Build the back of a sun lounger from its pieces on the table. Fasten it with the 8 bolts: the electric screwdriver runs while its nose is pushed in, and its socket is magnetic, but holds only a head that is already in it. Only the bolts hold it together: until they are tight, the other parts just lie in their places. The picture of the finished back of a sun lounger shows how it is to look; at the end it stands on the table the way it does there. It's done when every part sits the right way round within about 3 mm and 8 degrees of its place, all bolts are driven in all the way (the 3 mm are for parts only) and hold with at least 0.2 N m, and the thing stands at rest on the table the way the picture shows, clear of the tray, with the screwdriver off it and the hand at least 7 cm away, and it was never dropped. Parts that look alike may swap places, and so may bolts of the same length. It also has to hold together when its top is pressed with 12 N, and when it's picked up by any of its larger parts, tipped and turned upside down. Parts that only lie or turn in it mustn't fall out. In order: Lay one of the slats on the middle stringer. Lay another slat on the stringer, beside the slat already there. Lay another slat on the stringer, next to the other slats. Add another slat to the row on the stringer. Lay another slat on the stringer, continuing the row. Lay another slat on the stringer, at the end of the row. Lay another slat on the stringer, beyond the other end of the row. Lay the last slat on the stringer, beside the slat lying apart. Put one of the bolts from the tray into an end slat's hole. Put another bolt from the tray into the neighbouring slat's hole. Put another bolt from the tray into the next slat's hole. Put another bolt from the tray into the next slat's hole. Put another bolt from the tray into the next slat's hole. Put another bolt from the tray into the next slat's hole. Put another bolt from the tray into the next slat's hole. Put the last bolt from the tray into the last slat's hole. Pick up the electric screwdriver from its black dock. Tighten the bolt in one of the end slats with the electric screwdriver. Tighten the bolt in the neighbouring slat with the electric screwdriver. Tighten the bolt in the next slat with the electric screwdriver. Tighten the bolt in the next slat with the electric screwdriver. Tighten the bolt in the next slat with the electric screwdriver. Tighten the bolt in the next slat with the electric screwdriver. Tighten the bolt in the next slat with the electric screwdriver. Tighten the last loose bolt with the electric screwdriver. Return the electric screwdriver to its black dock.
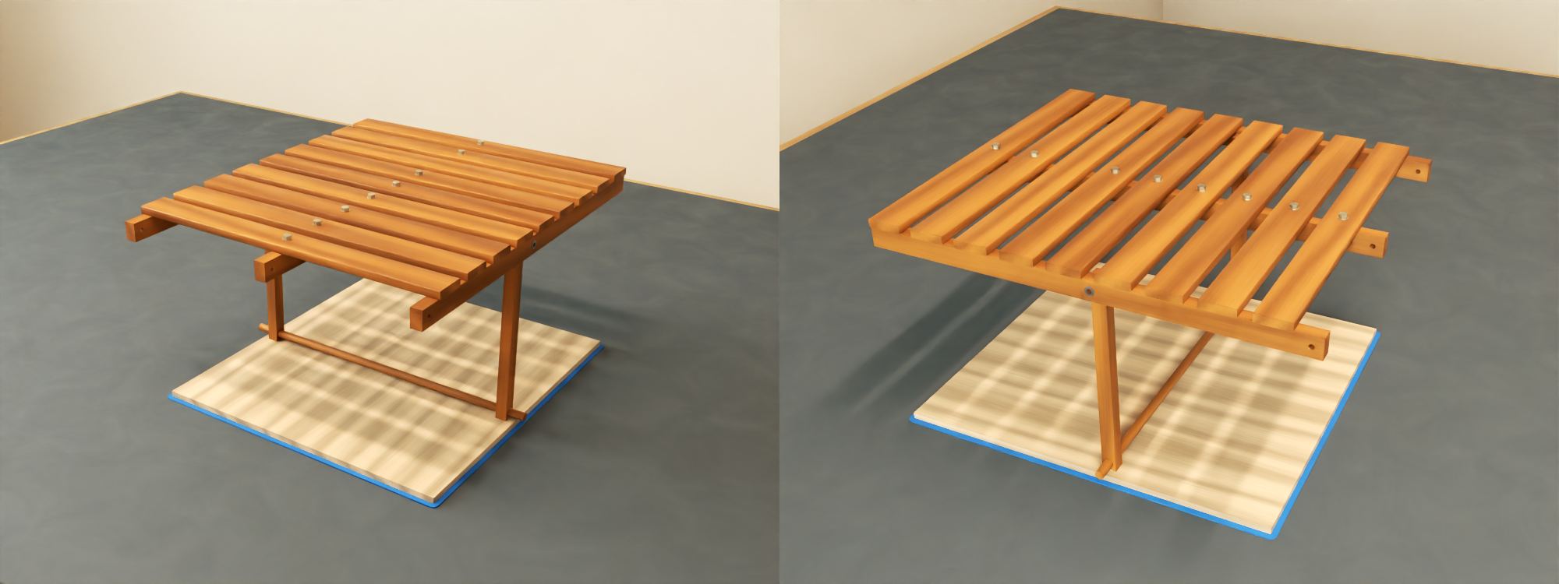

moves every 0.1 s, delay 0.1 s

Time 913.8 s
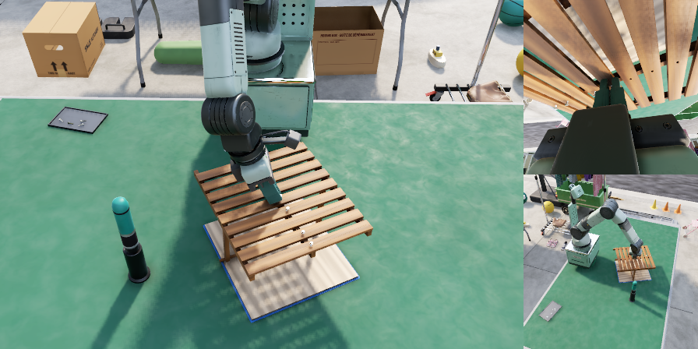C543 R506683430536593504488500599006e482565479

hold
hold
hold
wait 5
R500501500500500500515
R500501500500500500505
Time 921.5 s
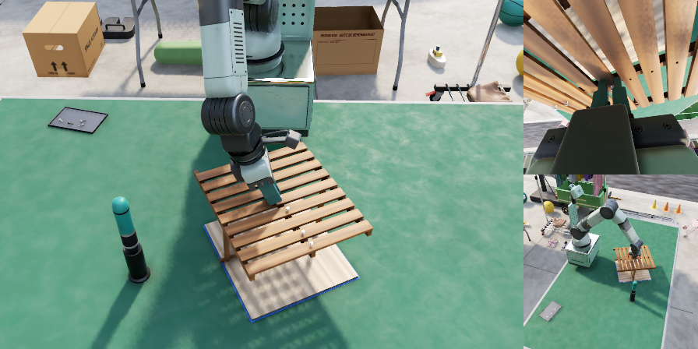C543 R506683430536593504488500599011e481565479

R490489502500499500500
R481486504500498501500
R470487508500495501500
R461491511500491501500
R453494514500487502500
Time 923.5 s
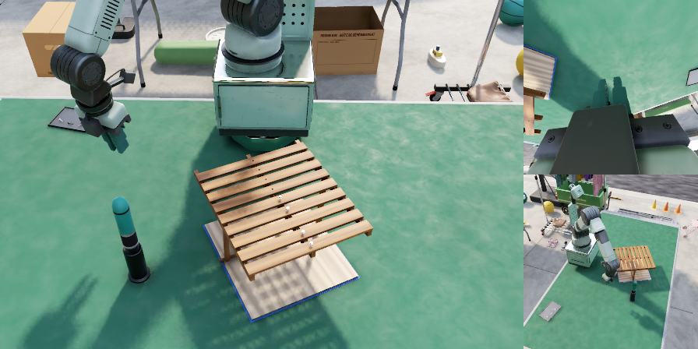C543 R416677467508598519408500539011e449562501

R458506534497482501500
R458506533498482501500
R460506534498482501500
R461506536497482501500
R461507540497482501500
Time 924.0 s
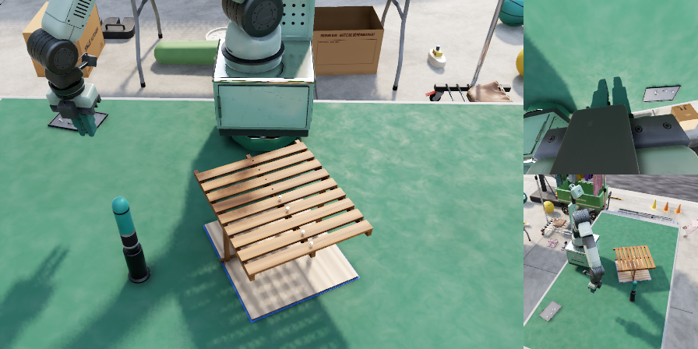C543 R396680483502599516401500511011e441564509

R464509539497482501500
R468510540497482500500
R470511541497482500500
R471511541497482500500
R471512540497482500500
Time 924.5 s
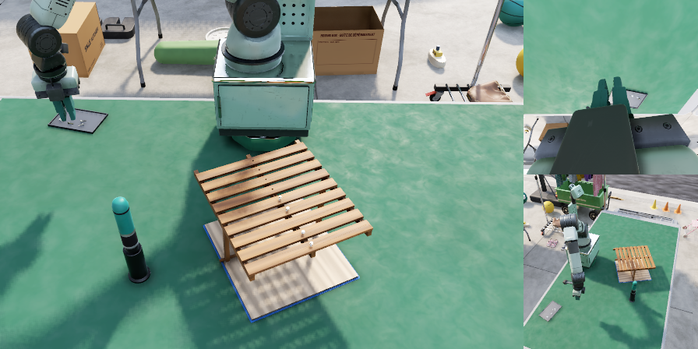C543 R377685506497599510403500474011e429568527

R471514541497482499500
R472516543498482499500
R474518545498482499500
R476519544497482499500
R477523546497482499500
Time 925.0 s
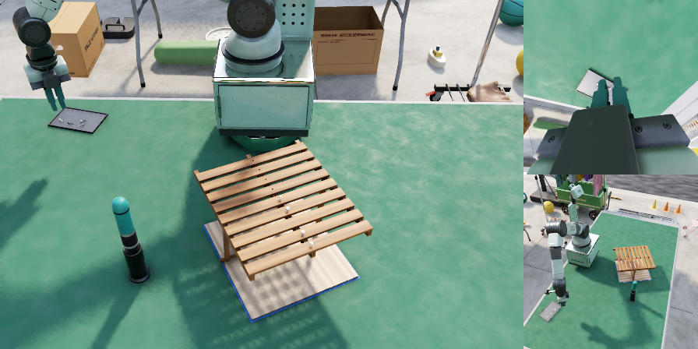C543 R363694529498600504417500445011e419578546

R478526545498482499500
R481531540498483499500
R484533534498485499500
R488533526499489499500
R491531520500493499500
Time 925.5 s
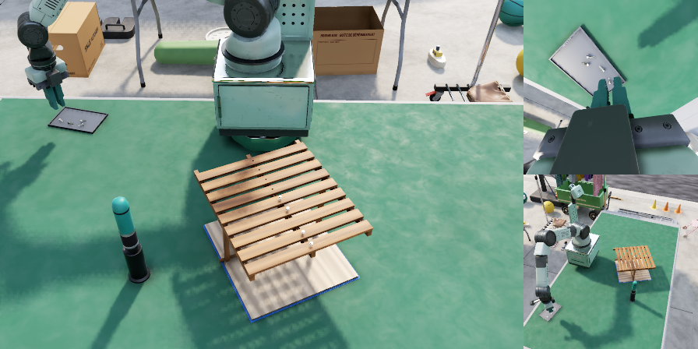C543 R353710548500600500435500424011e412596562

R494524511500496500500
R497516505
R499507502
hold
hold
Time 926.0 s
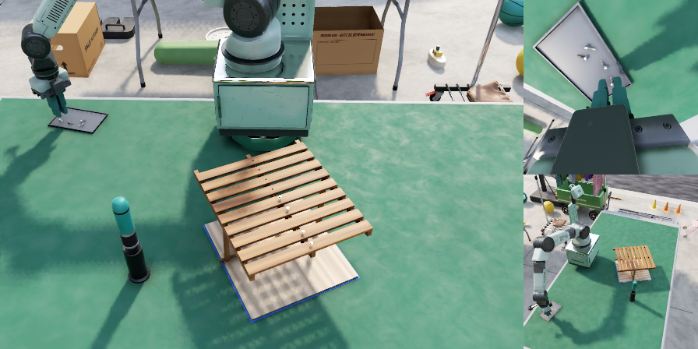C543 R352717552500600500438500422011e410602564

hold
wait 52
R499502500
R498504501500501500500
R497508502
R497512503500502500500
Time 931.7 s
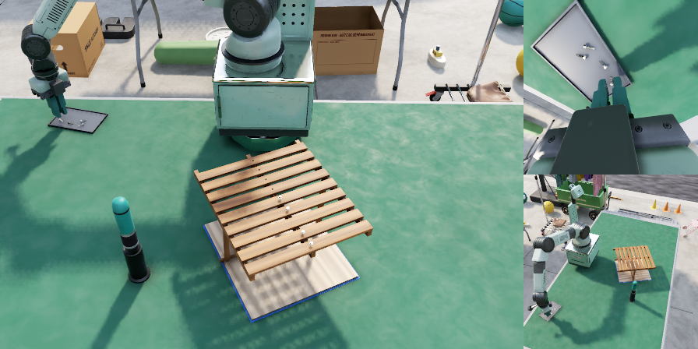C543 R351718552500600500437500422011e410603564

R497514503500502500500
R497512503500502500500
R498509502
R499506501
R500504500
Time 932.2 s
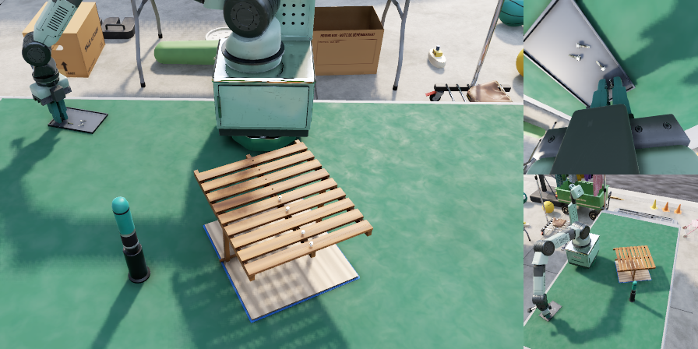C543 R350724553500600500435500424011e408609564

R501503500
hold
hold
R500500500500500500497
hold
hold
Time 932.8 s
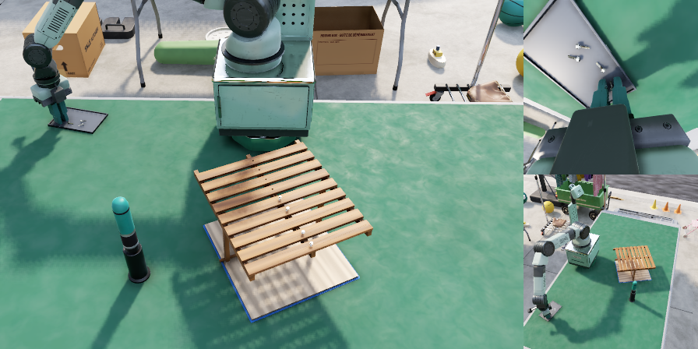C543 R350725553500600500435500424010e408610564

R500500499500500500497
hold
R500500500
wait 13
R500499500
R500497500
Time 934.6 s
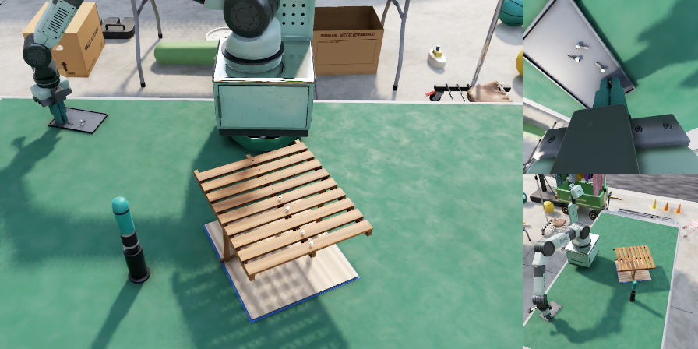C543 R350725553500600500435500424006e408610564

R500495500500502500500
R500493500500505500500
R500493500500509500500
R499496499500513500500
R499499499500517500500
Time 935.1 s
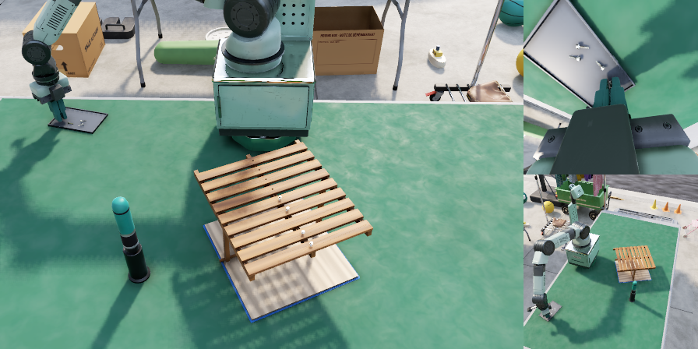C543 R350722553500600500430500428006e408607563

R499500499500518500500
R499500500500518500500
R499500500500518500500
R499500501500519500500e500500498
R499499500500519500500
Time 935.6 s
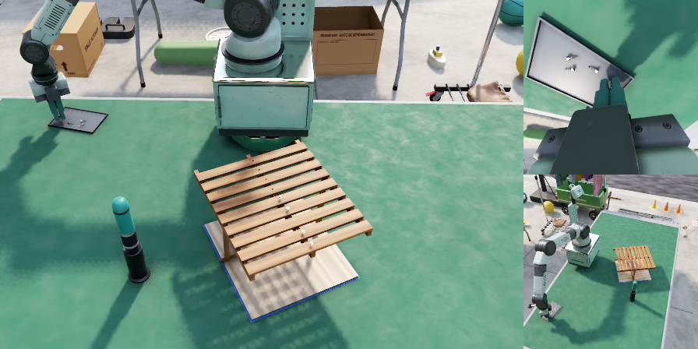C543 R350722553500600500410500457006e408607560

R499500500500518500500
R499500499500518500500
R499500500500519500500
R499500499500518500500
R499500500500517500500
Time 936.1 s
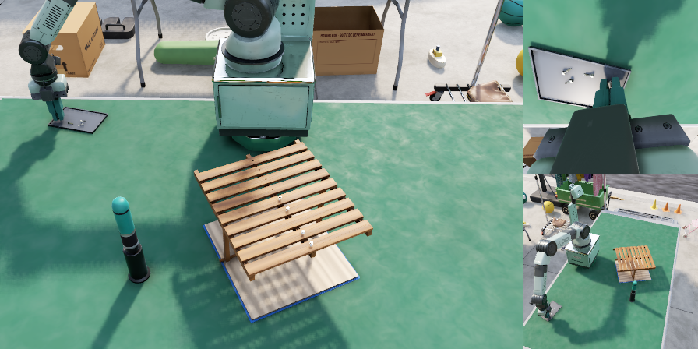C543 R349722553500600500401500487006e407606558

R500500500500517500500
R500501500500514500500
R500504499500509500500
R500505499500505500500
R500506500
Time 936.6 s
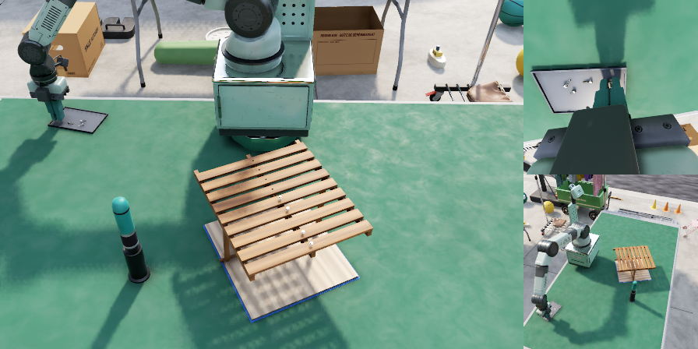C543 R349723553500600500401500513006e407607556

R499505500
R500504500
R500502500
hold
R499500501500500500505
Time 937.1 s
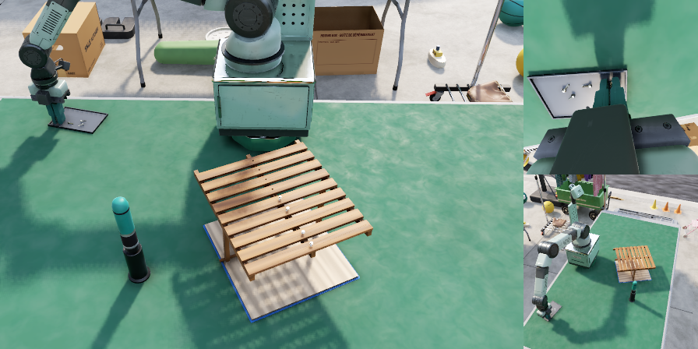C543 R349725552500600500401500515006e406608555

hold
R500500500
hold
hold
hold
hold
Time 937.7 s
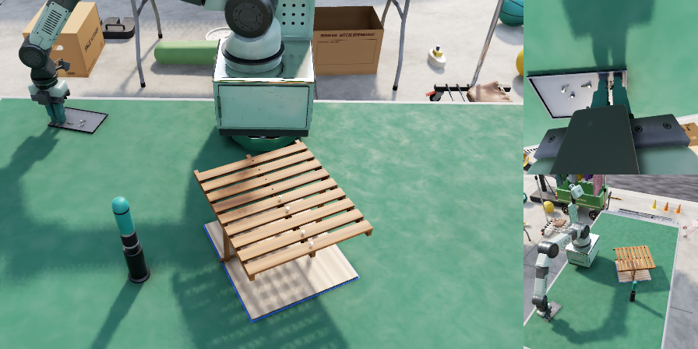C543 R349725553500600500401500515011e406609556

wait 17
R500498500
R500496500
R500493500498500500500
R501490500495500501500
R501488501491500502500
R500487499487500502500
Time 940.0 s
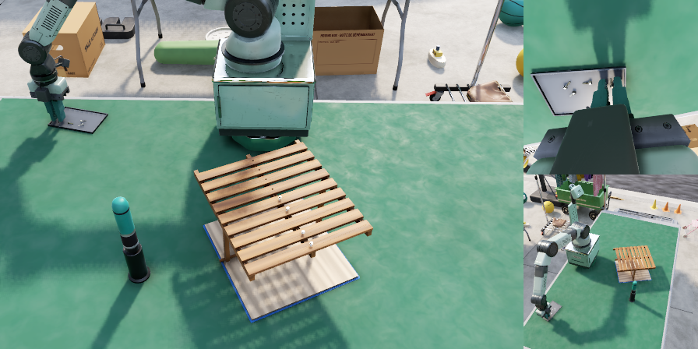C543 R349721553499600495401500515011e408605560

R500488500484500502500
R500488500481500503500
R500489500481500503500
R499489499481500503500
R499491498480500503500
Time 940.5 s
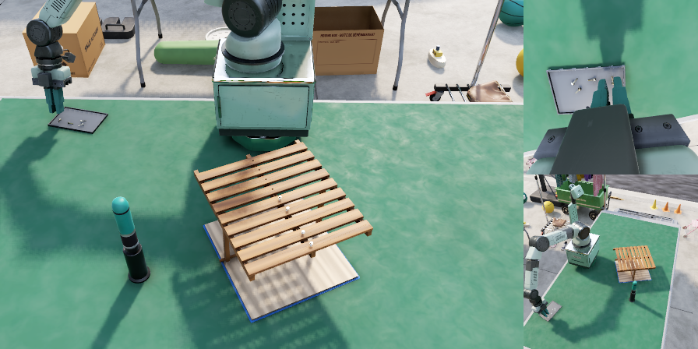C543 R349715552495594466401500515011e414608581

R500492499480500503500
R500494500480500503500
R499497499481500503500
R500501499482500503500
R501503498484500503500
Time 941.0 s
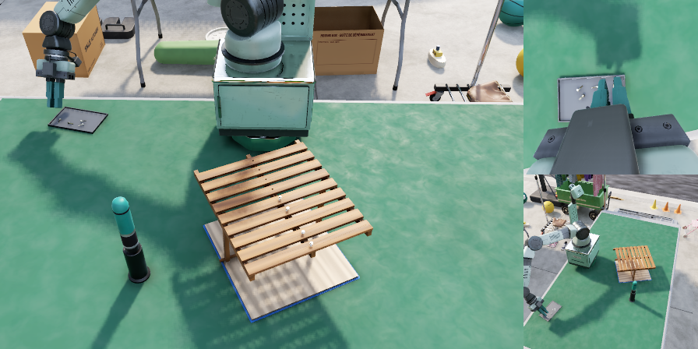C543 R348712552491578438401500515011e420618594

R501505499488500502500
R500505500492500501500
R500504500
R500501500498500500500
hold
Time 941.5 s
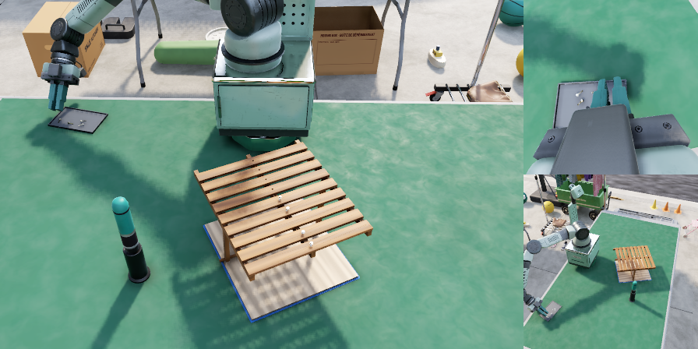C543 R349714552489565425401500515011e423630599

hold
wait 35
R500501500
R500503500
R500505500
R500509499500501500500
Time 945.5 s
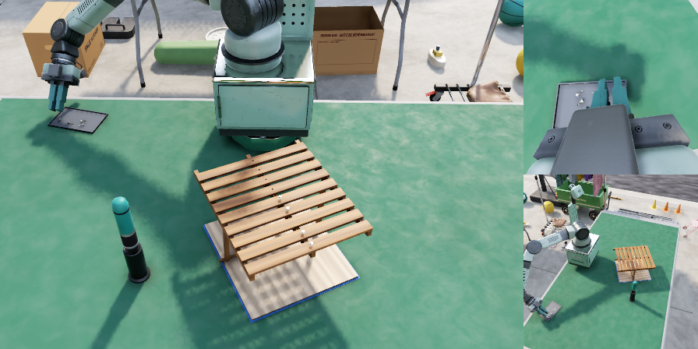C543 R349715552489564424401500515011e423631599

R500512499
R499512499500501500500
R499511500
R499509500
R500506501
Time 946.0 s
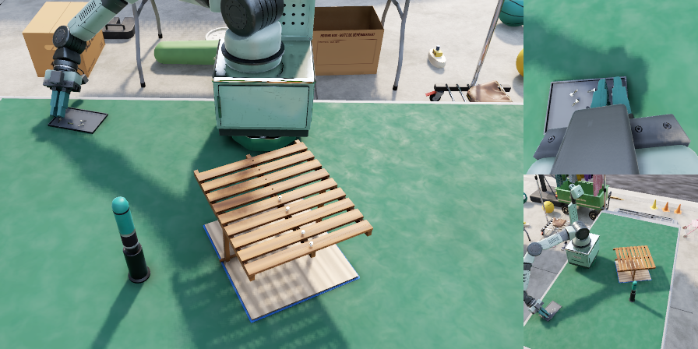C543 R348721552488564424401500516011e422636598

R500504501
hold
R500501500
hold
R500500500500501500489
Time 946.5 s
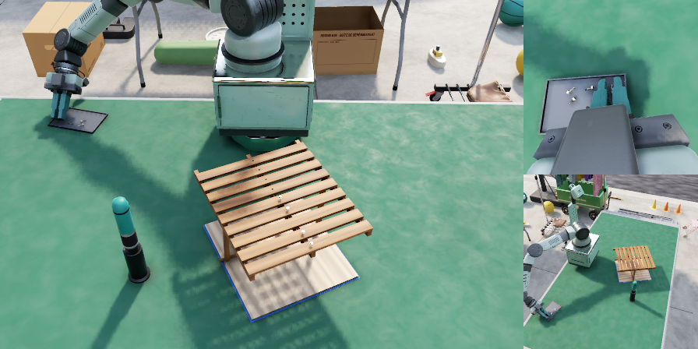C543 R348722552488564424401500516011e422637598

hold
hold
R500500500
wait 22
R500499500
R501496499
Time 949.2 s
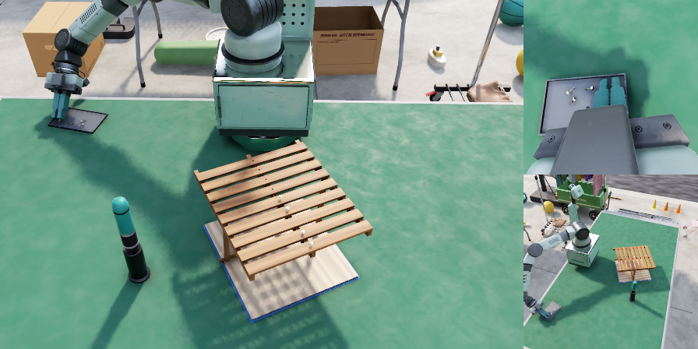C543 R348722552487564425401500517006e422637598

R503492495
R505486489501500500500
R508481481502501498500
R512479473502502496500
R517479465503503494500
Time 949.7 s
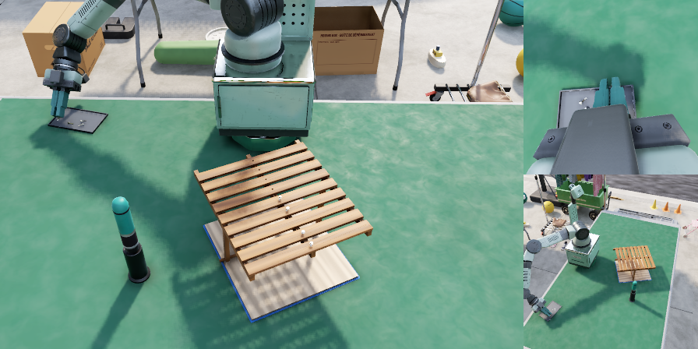C543 R351716546487566426402502518006e423629599

R522479457505504492500
R525481454506505490500
R528484454506506490500
R529486458506506490500
R530485458506507489500
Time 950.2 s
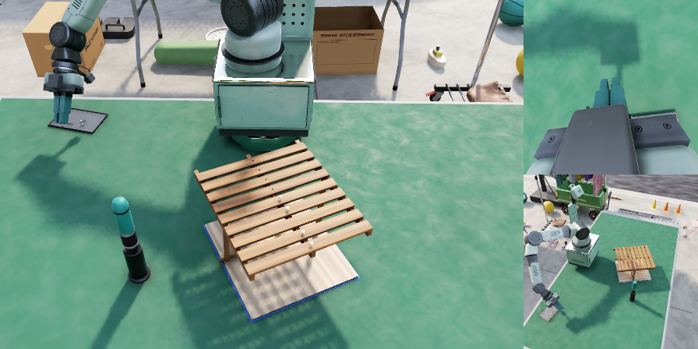C543 R364706524491574433405514528006e421608592

R530485459506507489500
R531486459507507490500
R533487460507507490500
R535487459507507490500
R537486458507508490500
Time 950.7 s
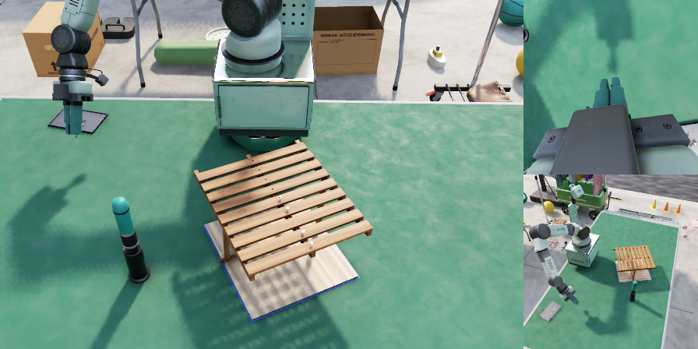C543 R380699502498582443414527543006e419588572

R538485460507508491500
R539484461507508491500
R540484463508508491500
R540484464508508491500
R540485466508508491500
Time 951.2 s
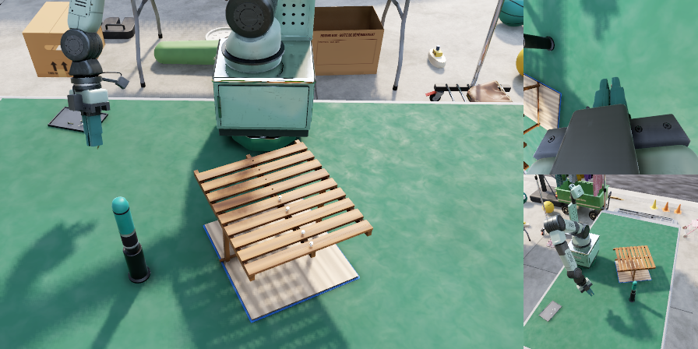C543 R401691482504589455426533559006e425571546

R542486466508508491500
R541488470508508492500
R543489471508508493500
R546489471508509493500
R546489473508509493500
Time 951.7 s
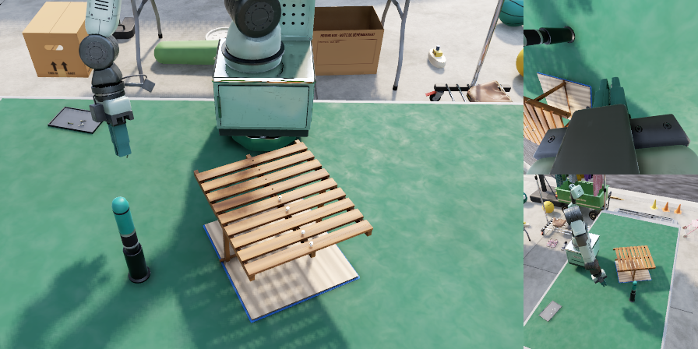C543 R423684466511594467441533574006e440560521

R548487474509509493500
R547487477509509493500
R548487479509509493500
R548487480509509494500
R550487480509509494500
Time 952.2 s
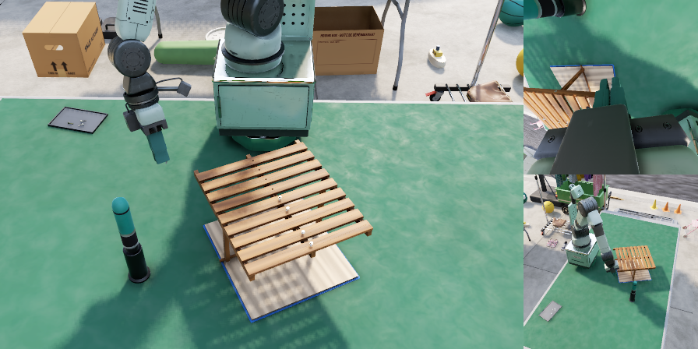C543 R448677453518596480459526587006e460554505

R550488480509509494500
R553490481510509495500
R553493483510509495500
R552496484509510495500
R551500485509509495500
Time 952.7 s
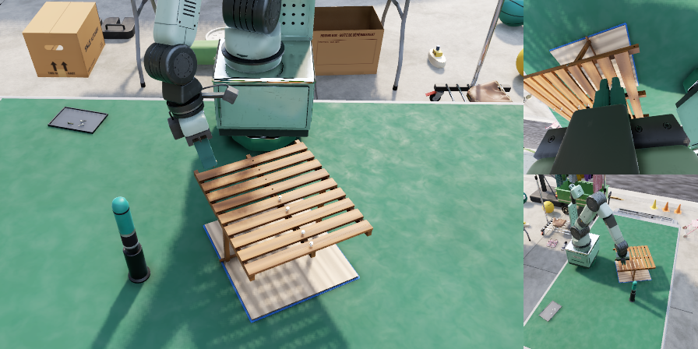C543 R478672443526596494478512597006e479553496

R548505485509508496500
R545511487508507496500
R538514490506506497500
R528514493503504498500
R517513495
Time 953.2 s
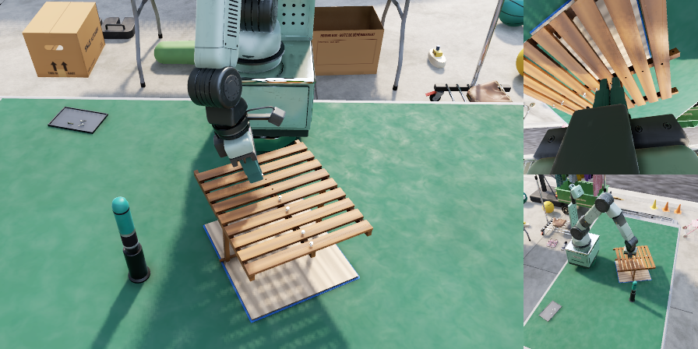C543 R498677437530595502489501599006e486557488

R508509498
R502504499500500500500
hold
R500500500
hold
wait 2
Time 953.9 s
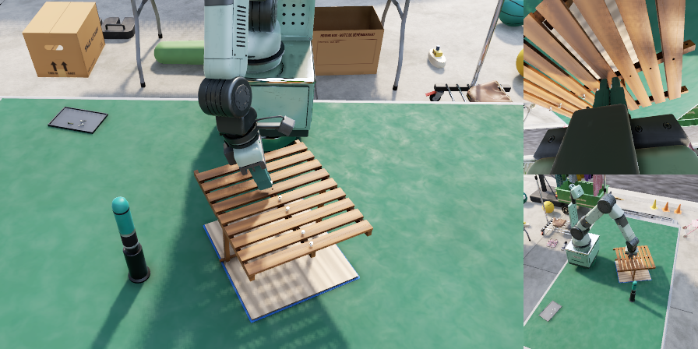C543 R501680437531595503490501599006e487559485

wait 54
R501501500
R503502501500500499500
R504502501501500498500
R503502501
R502503500500500499500
R502503500
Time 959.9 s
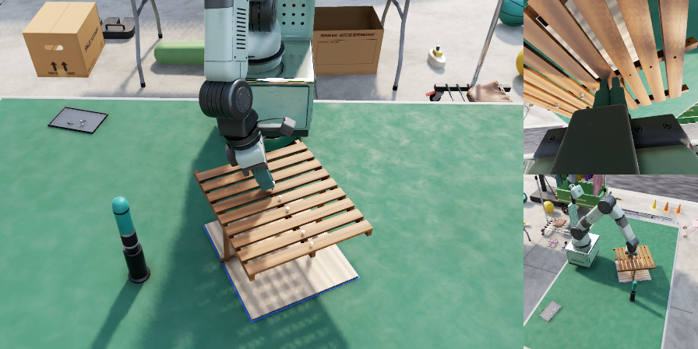C543 R502681437532595503490500599006e486560484

R501503500
R500502500
R499502501
R499502501
R500502501
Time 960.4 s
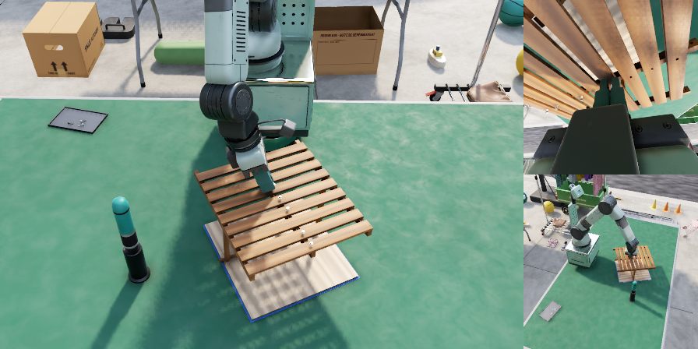C543 R502682437533594503490500599006e486561483

R500502500
hold
hold
R500500500
hold
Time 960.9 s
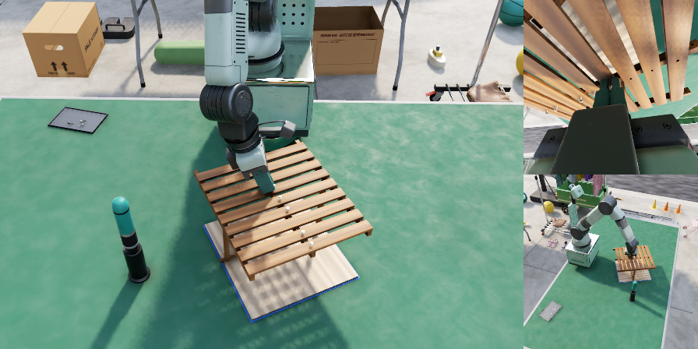C543 R502683437533594503490500599006e486561483

hold
hold
hold
hold
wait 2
R500500500500500499514
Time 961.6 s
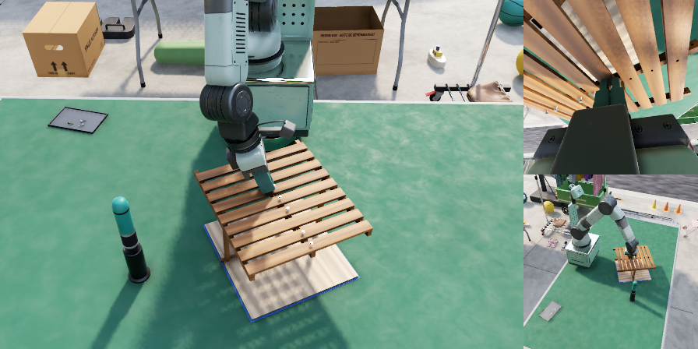C543 R502683437533594503490500599006e486561483

R500500500500500499505
hold
hold
hold
hold
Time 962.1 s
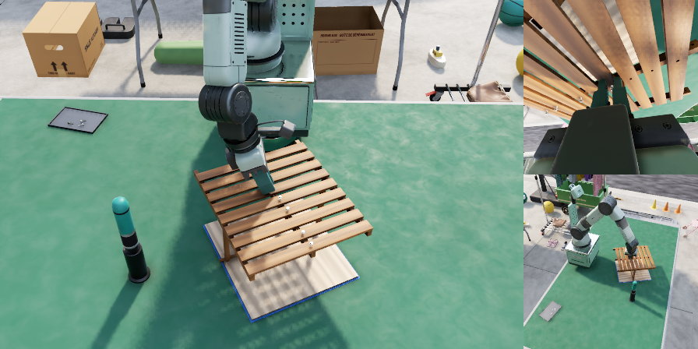C543 R502683437534594503490500599011e485561483

hold
hold
hold
hold
hold
hold
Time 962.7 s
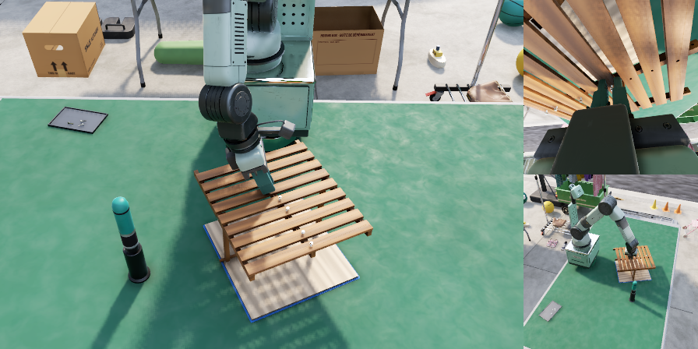C543 R502683437533594503490500599011e485561483

hold
hold
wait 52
R500499500
R499496500
R495492501
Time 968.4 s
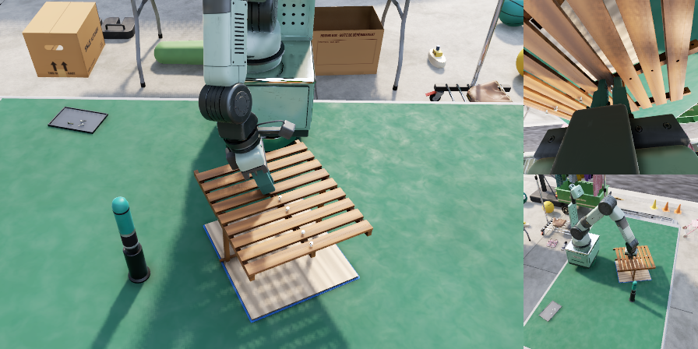C543 R502683437534594503490500599011e485561483

R488487503500499501500
R479484506500496501500
R471483509500493501500
R463485510500489501500
R459488511500485502500
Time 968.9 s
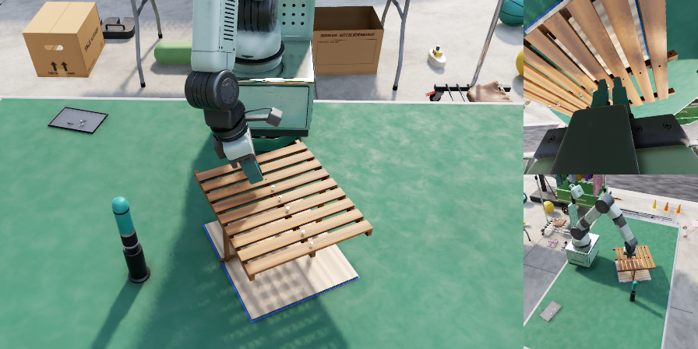C543 R494676439532595504485501599011e484557488

R457491511500482502500
R458493512500482502500
R457493514499481502500
R458493516499481502500
R458493517499481502500
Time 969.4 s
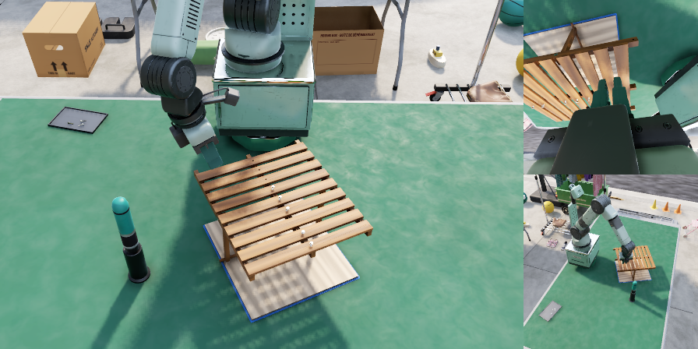C543 R473671446526596513455501590011e476556491

R460493517499481502500
R460493518499482502500
R459494519499481502500
R459496520499481502500
R461497521498481502500
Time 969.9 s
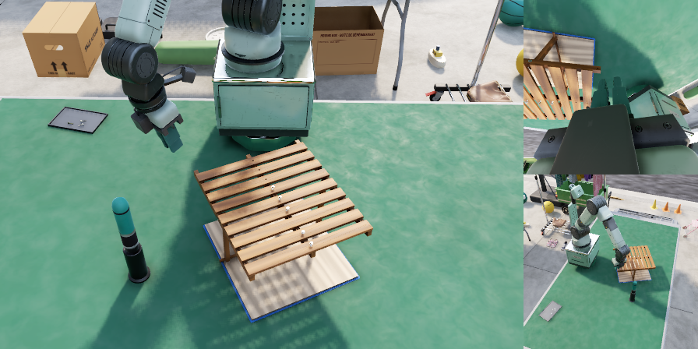C543 R451667455518597518428501569011e470555496

R460497523498481502500
R461498523498481502500
R462500523498481501500
R462501524498481501500e484500514
R463501525498481501500
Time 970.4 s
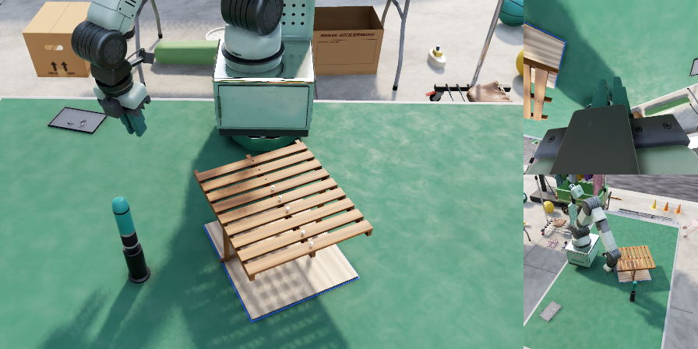C543 R430666466509598519409501541011e464554502

R465500526498481501500
R466500526498482501500
R465500527498482501500
R466501530498481501500
R466503533498481501500
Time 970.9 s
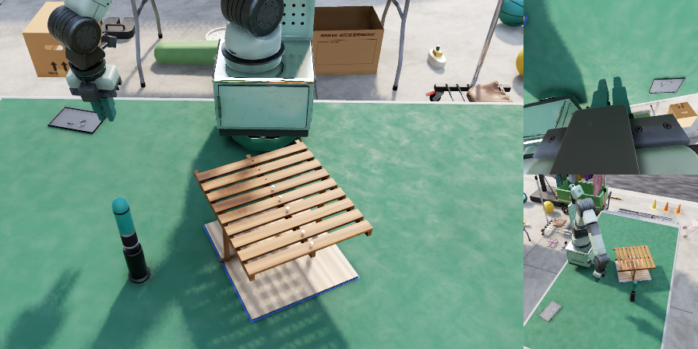C543 R411666480502599517400500508011e456554510

R468505533498481500500
R469506532498481500500
R470506531498481500500
R472506532498481500500
R473507534498481499500
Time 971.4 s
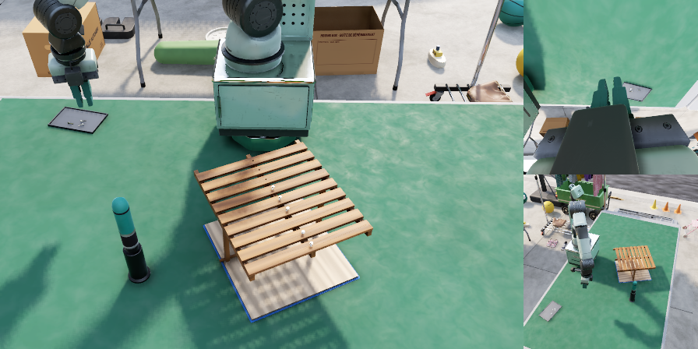C543 R393669498496599512405500470011e446555521

R474510534498481499500
R475513534498481499500
R476515533498481499500
R476515534498482499500
R477516534498482500500
